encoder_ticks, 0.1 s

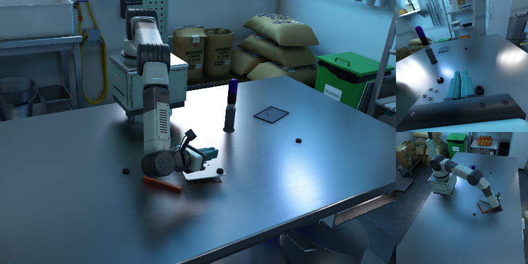R joints 17 87 -4 54 62 102 32, 520 -12 92, -21 96 -18, 98 22 1, 6. Camera 1450 -645 749, -75 47 -46, 50 86 6
2245,3042,2006,2657,2751,3212,2412,6

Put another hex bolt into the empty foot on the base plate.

2249,3059,2007,2632,2746,3225,2420,0
